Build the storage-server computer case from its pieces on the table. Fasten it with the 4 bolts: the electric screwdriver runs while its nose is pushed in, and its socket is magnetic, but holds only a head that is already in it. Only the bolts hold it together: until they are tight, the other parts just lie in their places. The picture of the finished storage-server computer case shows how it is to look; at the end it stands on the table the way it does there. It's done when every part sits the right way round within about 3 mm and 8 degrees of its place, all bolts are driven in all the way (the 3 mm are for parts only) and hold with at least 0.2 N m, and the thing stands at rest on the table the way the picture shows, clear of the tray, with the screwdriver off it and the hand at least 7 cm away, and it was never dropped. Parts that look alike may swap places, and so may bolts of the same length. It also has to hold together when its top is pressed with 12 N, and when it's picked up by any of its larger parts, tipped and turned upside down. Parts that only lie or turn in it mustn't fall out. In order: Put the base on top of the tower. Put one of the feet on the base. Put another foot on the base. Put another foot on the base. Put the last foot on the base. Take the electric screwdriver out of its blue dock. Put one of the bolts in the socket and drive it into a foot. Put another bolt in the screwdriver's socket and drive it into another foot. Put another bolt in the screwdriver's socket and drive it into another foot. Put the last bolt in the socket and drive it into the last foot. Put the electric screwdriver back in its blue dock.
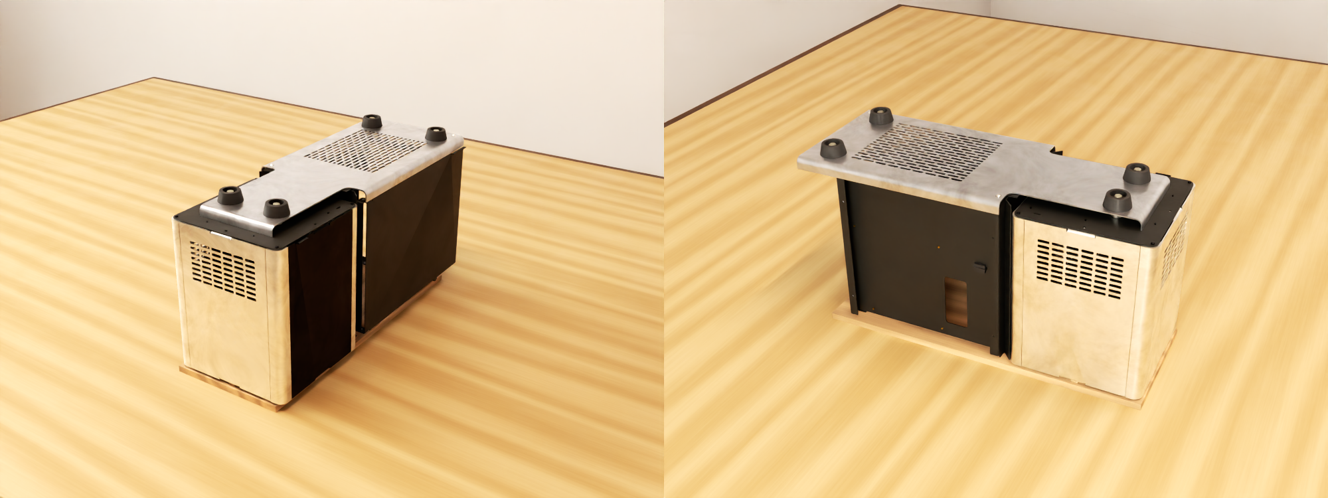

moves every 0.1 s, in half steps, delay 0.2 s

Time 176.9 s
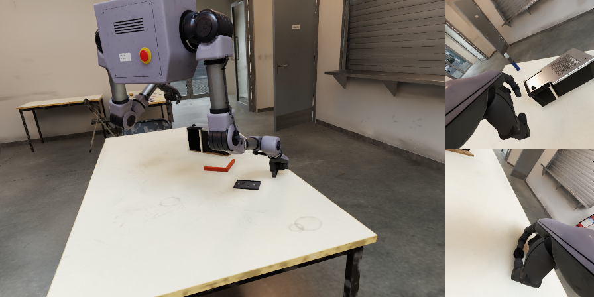C520 R554652563501600501548499588008t515529608i522559609m505545563r488543556l472540551e496574483 L425572648500600500452500412020t515478609i523430610m505456574r489460566l473462559e381568567

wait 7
Rt501508497
hold
hold
hold
R498496501503500501500 L502498499497498499500
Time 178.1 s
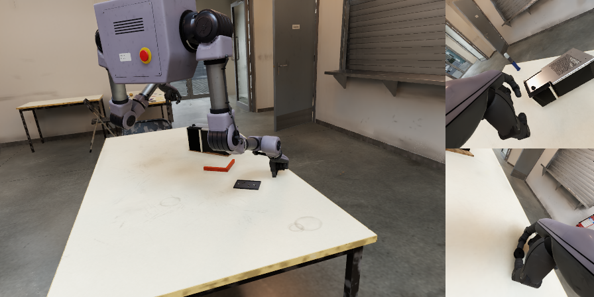C520 R554652563501600501548499588008t515529608i522559609m505545563r488543556l472540551e496574483 L425572648500600500452500412020t515478609i523430610m505456574r489460566l473462559e381568567

R496484505508496502500 L506496499494496497500
R488470511514492504500 L516498495486494496500
R473458520521488509500 L529504490477488492500
R460450530528486512500 L540508486471484489500
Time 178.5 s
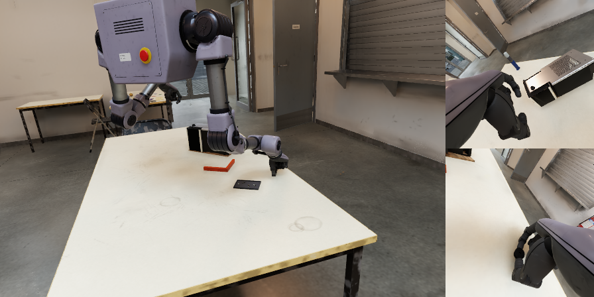C520 R554649564500600505546496589008t515529608i522559609m505545563r488543556l472540551e496574482 L426572647501600497453498412020t515478609i523430610m505456574r489460566l473462559e382568568

R457450534530484513500 L543512482470484487500
R456454537531484514500 L542514481470484487500
R454456536532482516500 L542516481470484487500
R452458537531482517500 L540516482470484485500
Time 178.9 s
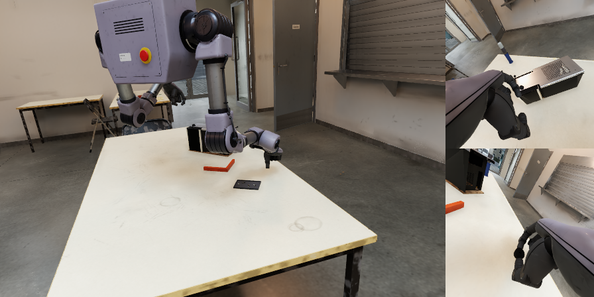C520 R545639571491597523538481591008t515529608i522559609m505545563r488543556l472540551e494574477 L434574643510597477462482409020t515478609i523430610m505456574r489460566l473462559e392568571

R452458537530482520500 L538516483472484484500
R453458539530482520500 L537518484471482482500
R455458542530482520500 L539520484471482482500
R451456544530482520500 L538522483473484481500
